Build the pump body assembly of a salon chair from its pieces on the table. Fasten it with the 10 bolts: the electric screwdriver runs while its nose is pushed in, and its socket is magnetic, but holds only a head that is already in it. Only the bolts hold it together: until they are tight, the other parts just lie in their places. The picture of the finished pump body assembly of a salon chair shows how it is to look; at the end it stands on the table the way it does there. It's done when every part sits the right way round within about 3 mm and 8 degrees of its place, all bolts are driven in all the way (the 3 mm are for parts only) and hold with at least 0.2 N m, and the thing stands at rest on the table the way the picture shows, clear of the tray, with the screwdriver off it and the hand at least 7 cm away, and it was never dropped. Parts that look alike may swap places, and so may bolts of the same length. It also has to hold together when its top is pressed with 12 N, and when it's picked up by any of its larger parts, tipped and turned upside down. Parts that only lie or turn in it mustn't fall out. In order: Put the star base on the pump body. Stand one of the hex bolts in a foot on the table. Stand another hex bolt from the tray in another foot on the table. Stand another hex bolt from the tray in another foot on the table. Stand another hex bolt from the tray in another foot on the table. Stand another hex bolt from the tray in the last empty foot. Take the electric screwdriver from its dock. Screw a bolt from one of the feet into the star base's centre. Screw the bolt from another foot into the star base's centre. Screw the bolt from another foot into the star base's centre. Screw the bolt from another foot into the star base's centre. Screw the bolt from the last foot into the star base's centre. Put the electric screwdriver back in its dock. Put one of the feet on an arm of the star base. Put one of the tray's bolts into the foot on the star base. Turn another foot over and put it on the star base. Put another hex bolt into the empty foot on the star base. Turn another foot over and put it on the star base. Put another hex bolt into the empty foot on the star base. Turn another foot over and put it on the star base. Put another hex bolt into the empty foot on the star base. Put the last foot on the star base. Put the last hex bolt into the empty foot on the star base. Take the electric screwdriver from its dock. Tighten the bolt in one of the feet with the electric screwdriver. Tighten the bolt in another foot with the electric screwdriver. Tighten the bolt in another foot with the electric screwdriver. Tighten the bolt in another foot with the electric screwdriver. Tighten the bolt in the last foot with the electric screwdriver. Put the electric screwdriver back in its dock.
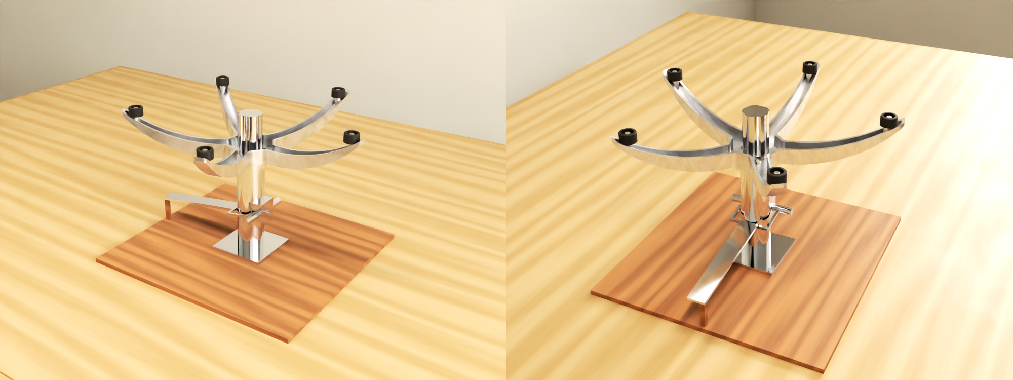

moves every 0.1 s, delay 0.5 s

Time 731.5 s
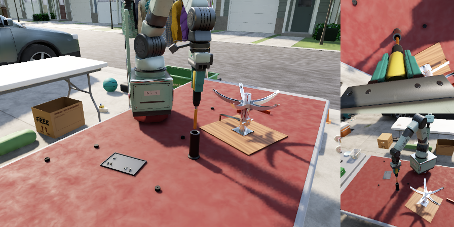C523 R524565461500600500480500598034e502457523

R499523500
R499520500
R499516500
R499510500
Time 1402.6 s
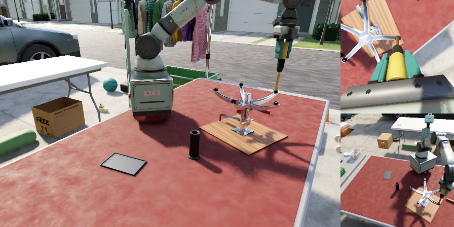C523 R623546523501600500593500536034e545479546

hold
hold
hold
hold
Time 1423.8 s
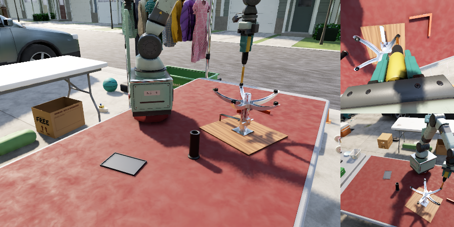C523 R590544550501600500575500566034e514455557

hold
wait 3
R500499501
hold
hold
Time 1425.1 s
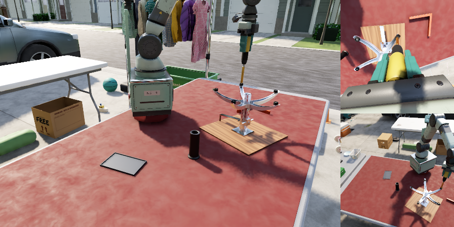C523 R590544550501600500575500566034e514455557

hold
hold
hold
R500499499
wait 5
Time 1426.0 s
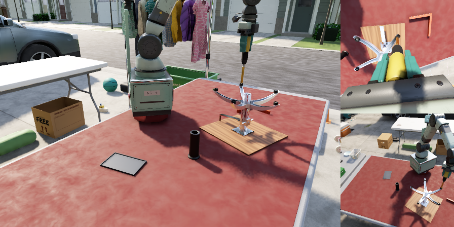C523 R590544550501600500575500566034e514455557

hold
hold
hold
hold
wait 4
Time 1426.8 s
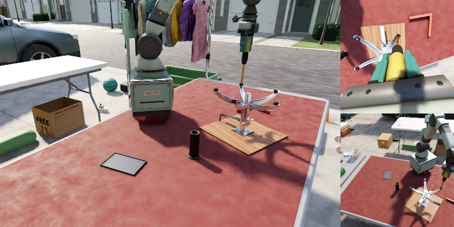C523 R590544550501600500575500566034e514455557

hold
hold
hold
hold
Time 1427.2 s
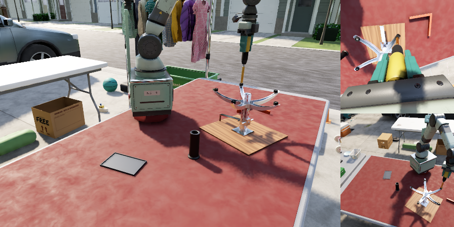C523 R590544550501600500575500566034e514455557

hold
hold
hold
hold
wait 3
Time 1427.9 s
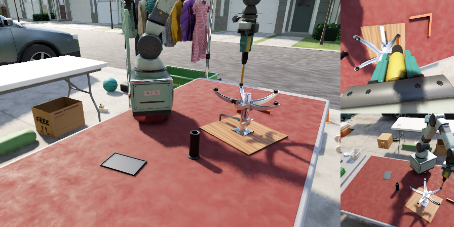C523 R590544550501600500575500566034e514455557

hold
hold
hold
hold
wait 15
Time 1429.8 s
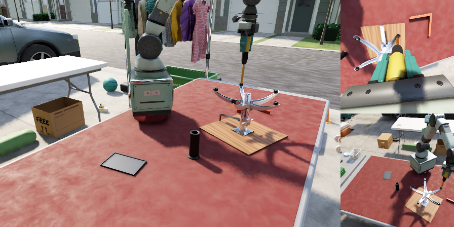C523 R590544550501600500575500566034e514455557

hold
hold
hold
hold
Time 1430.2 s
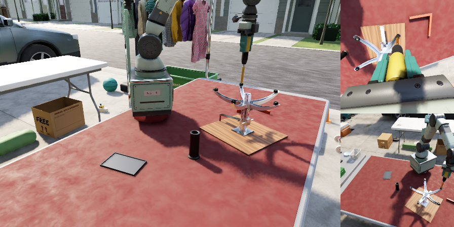C523 R590544550501600500575500566034e514455557

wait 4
R500501500
R500503500
R500504500
R500504500
hold
R500502500
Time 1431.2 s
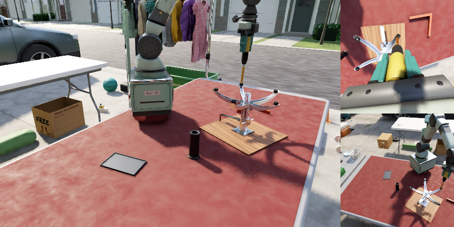C523 R590544550501600500575500566034e514455557

R500499500
R500498500
R500499500
hold
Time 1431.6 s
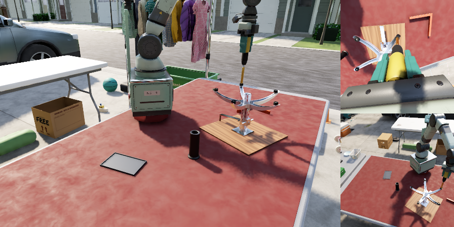C523 R590545550501600500575500566034e514455557

hold
hold
hold
hold
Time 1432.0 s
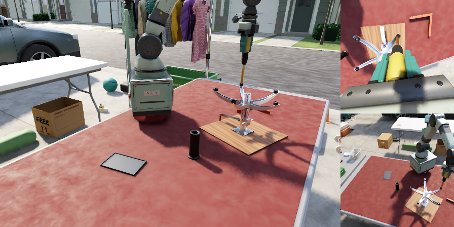C523 R590544550501600500575500566034e514455557

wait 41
R500501500
R500503500
R500505500
hold
hold
R500503500
R500504500
hold
hold
hold
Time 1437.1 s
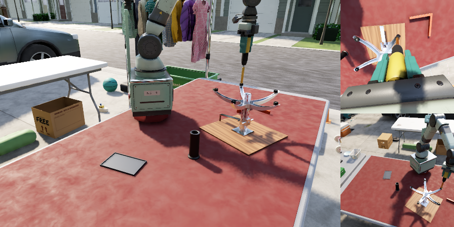C523 R590545550501600500575500566034e514456557

R500504500
hold
hold
R499504500
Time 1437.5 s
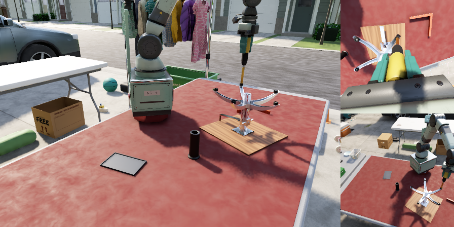C523 R590545550500600500575500566034e514456557

hold
hold
hold
R500504500
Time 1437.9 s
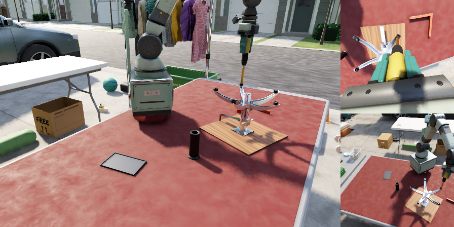C523 R590545550500600500575500566034e515456557

hold
hold
hold
R500504500
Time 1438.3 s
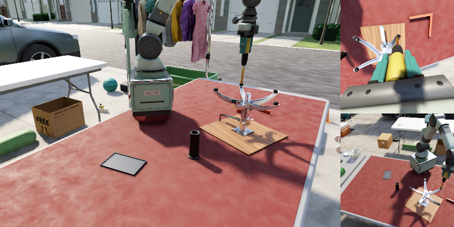C523 R590545550501600500575500566034e514456557

hold
hold
hold
R500504500
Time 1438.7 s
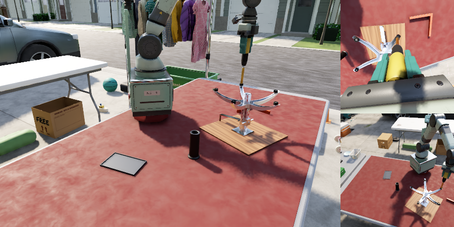C523 R590546550501600500575500566034e514456557

hold
hold
hold
R500504500
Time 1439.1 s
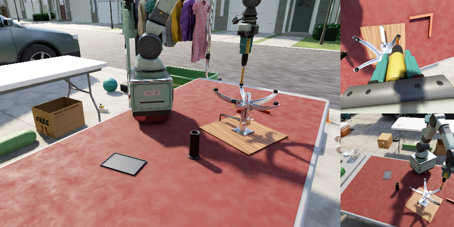C523 R590546550501600500575500566034e515456557

hold
hold
hold
hold
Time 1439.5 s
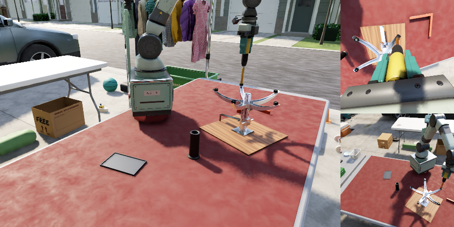C523 R590546550501600500575500566034e515456557

R500504500
hold
hold
hold
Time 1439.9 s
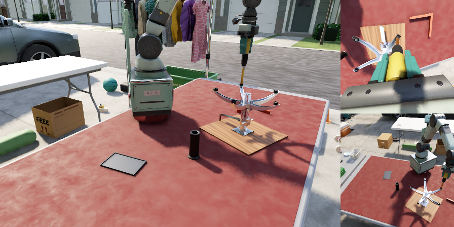C523 R590546550500600500575500566034e515456557

hold
hold
hold
hold
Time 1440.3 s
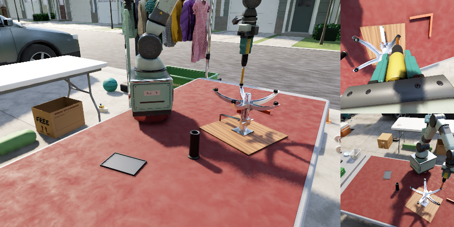C523 R590546550500600500575500566034e515456557

hold
hold
hold
hold
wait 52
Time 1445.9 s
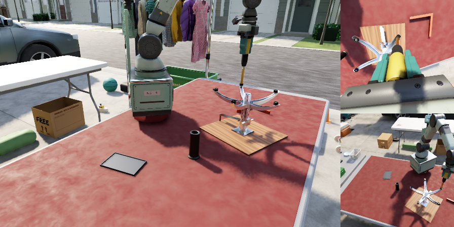C523 R590546550500600500575500566034e515456557

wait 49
R500502500
R499499500
R499495500
R499492500
R499487499500501500500
R497484496500502500500
R493487490500506500500
R488492483500510500500
